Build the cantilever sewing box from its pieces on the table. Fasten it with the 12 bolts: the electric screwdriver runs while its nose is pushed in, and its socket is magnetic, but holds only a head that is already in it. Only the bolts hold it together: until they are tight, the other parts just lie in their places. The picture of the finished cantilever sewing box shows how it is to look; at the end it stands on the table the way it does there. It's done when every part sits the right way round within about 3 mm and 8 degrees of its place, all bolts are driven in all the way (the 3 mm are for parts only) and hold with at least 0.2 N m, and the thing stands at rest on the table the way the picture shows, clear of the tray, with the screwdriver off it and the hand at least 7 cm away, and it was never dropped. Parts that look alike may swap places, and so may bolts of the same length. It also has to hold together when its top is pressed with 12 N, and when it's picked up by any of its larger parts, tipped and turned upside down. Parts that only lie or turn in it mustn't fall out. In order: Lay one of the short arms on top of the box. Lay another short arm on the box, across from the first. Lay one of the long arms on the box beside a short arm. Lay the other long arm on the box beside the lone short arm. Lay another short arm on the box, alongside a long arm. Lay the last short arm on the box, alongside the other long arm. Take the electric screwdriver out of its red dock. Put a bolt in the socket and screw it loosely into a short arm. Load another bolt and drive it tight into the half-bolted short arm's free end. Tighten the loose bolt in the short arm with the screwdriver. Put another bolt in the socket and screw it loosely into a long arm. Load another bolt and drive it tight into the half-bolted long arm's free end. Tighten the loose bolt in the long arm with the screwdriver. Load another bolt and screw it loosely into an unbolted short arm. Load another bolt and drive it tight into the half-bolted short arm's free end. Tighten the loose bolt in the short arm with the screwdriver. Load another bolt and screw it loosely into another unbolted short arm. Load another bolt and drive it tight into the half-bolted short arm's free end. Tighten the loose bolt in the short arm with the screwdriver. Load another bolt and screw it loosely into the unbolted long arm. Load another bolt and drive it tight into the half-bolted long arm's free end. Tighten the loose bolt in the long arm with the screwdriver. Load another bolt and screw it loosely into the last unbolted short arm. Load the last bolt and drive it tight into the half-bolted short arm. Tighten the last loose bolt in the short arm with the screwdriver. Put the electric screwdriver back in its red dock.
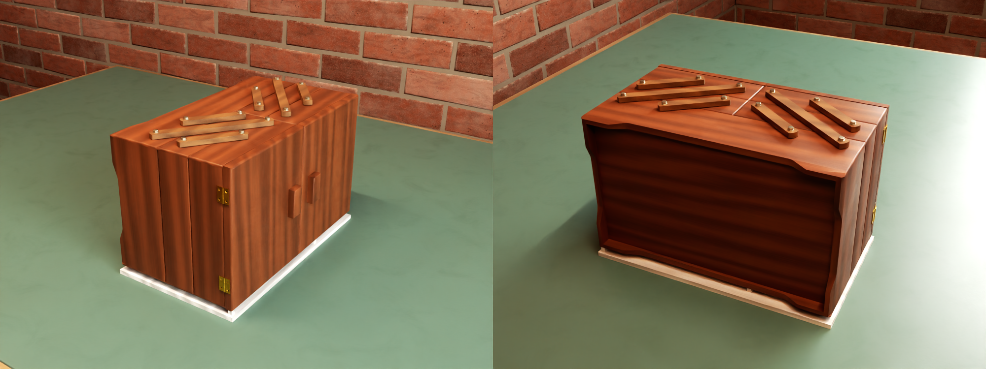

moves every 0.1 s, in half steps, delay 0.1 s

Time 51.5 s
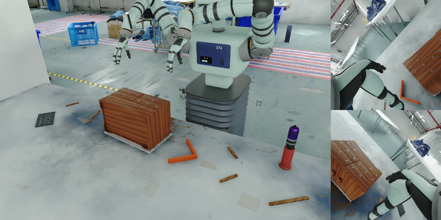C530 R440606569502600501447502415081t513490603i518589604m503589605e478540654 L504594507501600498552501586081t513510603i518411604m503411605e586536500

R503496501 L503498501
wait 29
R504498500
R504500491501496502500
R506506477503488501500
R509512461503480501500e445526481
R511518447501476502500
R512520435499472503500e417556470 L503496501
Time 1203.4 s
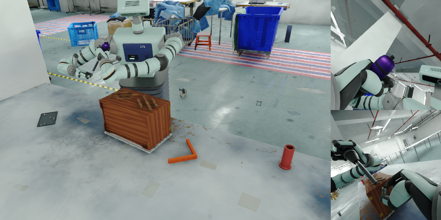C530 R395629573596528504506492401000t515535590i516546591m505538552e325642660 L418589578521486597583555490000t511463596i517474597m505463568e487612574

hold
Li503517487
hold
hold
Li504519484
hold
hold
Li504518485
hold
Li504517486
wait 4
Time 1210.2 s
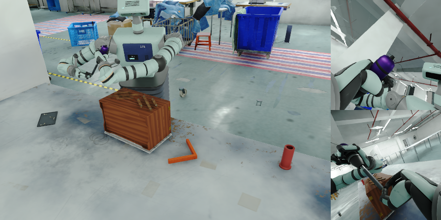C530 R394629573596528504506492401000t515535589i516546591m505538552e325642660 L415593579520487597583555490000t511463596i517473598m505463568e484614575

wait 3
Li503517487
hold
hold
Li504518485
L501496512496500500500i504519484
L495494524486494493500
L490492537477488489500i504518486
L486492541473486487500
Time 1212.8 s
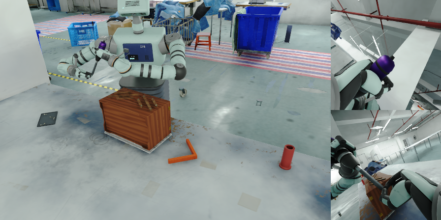C530 R395629573596528504506492401000t515535590i516546591m505538552e325642660 L404590584450475583574539556000t511463596i517474598m505463568e512626573

Li504518485
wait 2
Li504517486
hold
Rt502508495i501493496 L502498502
Rt501503499i501498499
Rt500499500i500501500
Rt500498500
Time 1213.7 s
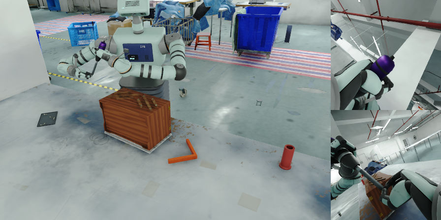C530 R395629573596528504506492401000t515535590i516546591m505538552e325642660 L404590584450475583573539556000t511463596i517474597m505463568e512627574

Rt500497500i499502500 L502496504
Rt501497500i500503500
Rt501495500i500504500 Li503516487
Ri500503500
Rt501496500
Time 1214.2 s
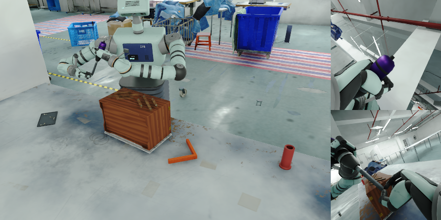C530 R395629573596528504506492401002t515530590i516550591m505538552e325642660 L404590584450474583573539556000t511463596i517474597m505463568e511627574

Rt500498500m500499504
Rt499498501i499501501m500498506 Li503517487
Rm500499506
Rm500500506
Rm500500502 Li504519484
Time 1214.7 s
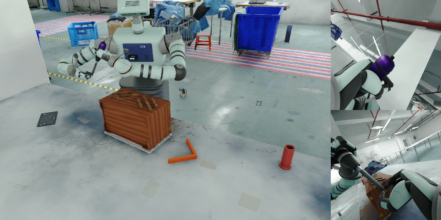C530 R395629573596528504506492401004t515527590i515552592m505536559e325642660 L404590584450474583573539556000t511463596i517473598m505463568e511627574

Rm500500502
Rm500500502
Li504518485
hold
Li504517486
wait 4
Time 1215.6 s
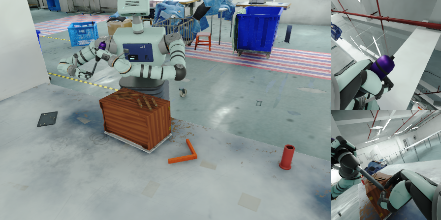C530 R395629573596528504506492401005t515527591i515552592m505536562e325642660 L404590584450474583573539556000t511463596i517474597m505463568e511627574

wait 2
R496494502 L506492504
R490492501 L508486504i503516487
R483486489496498506500 L512476499500496498500
R481480473495498514500 L518466495502490496500
R491476450491500521500 L523462481504484492500
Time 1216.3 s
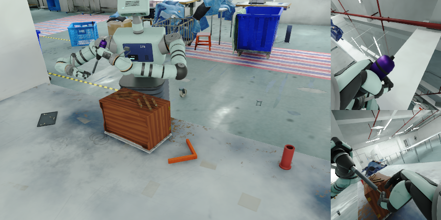C530 R391627570595532504508490401005t515527591i515552592m505536562e324640657 L406586583447474581572537559000t511463596i517474597m505463568e514625573

R508476431487500527500 L526464467505478488500i503517487
R526476420486500533500 L529472452507474488500
R538478416486502535500 L531480442509470485500
R543480416486502535500e531470398 L531488436509470485500i504519484
R546480417484500535500 L530490434507470486500
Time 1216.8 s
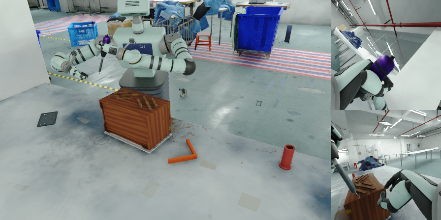C530 R396623547581558500513481403004t515527591i515552592m505536562e327630632 L412580568426477563559523578000t511463596i517473598m505463568e526618573

R550482421484500535500 L528496430507470486500
R552484421484502535500 L526502428509470485500i504518486
R552486421484502535500 L528508428509470485500
R554486421484502533500 L528512428509470483500
R554486423486502533500 L524518427509470483500i504519484
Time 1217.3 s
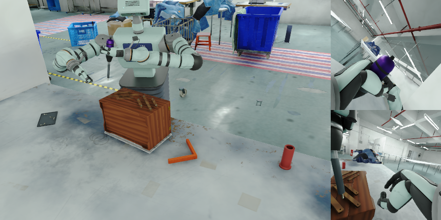C530 R409620524559580490521473406004t515527591i515552592m505536562e342621608 L419583546409484538537508593000t511463596i517473598m505463568e534611575

R550486431486502531500 L518524427507470486500
R539488450487500525500 L516532435507472486500e496512500
R526492469491500515500 L513538445507474486500i504518486
R513494487494502506500 L506536464505480490500
R504496500498502502500 L501534480504486492500
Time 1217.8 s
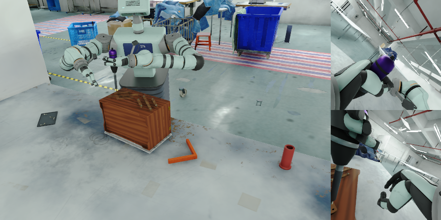C530 R417619511543589484526470408004t515527591i515552592m505536562e355615597 L423593528401493514514498599000t511462596i517473598m505463568e534615575

L498522492502492494500i504519484
L496512500
hold
Li504518486
hold
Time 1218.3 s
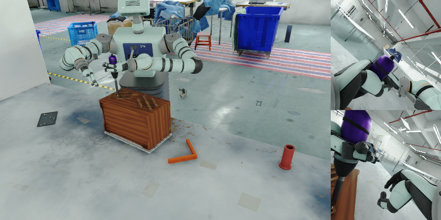C530 R417619511543589483526470408004t515527591i515552592m505536562e355615597 L423597526401495510511497599000t511463596i517473598m505463568e534618576

hold
Li504519484
hold
hold
hold
Li504517486
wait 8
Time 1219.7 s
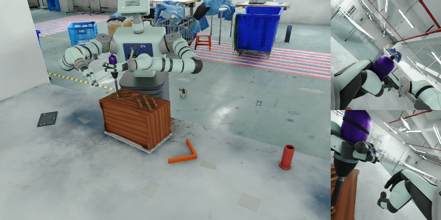C530 R417619511543589483526470408004t515527591i515552592m505536562e355615597 L423597526401495510511497599000t511463596i517474597m505463568e534618576

hold
Li503516487
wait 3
Li503517487
hold
hold
Li504519484
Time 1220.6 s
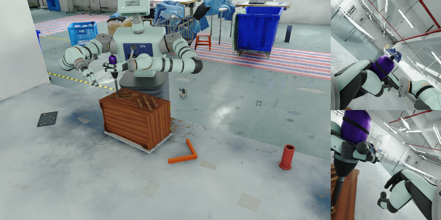C530 R417619511543589483526470408004t515527591i515552592m505536562e355615597 L423597526401495510511497599000t511463596i517473598m505463568e534618576

hold
hold
Li504518485
hold
Li504517486
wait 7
Li503516487
hold
hold
hold
Li503517487
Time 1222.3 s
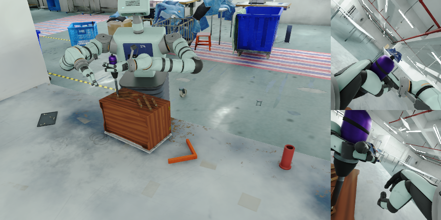C530 R417619511543589483526470408004t515527591i515552592m505536562e355615597 L423597526401495510511497599000t511463596i517473598m505463568e534618576

hold
hold
Li504519484
hold
hold
Li504518486
hold
hold
Li504519484
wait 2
Li504518486
hold
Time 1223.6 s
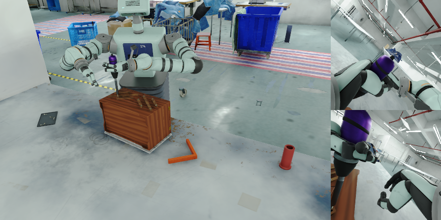C530 R417619511543589483526470408004t515527591i515552592m505536562e355615597 L423597526401495510511497599000t511462596i517473598m505463568e534618576

hold
Li504519484
hold
hold
Li504518486
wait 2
L500498502i504519484
L500502500
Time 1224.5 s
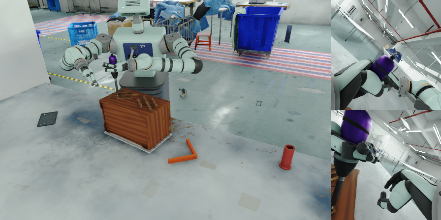C530 R417619511543589483526470408004t515527591i515552592m505536562e355615597 L423597526401495510511497599000t511463596i517473598m505463568e533618576

L500506500
L500506502
L500502504i504517486
L500500504
L500502504
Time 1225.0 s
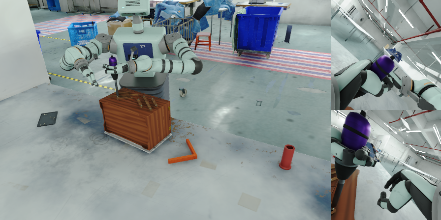C530 R417619511543589483526470408004t515527591i515552592m505536562e355615597 L423599526401495510511497599000t511463596i517474597m505463568e533619576

hold
L500502502502500500500
hold
hold
hold
hold
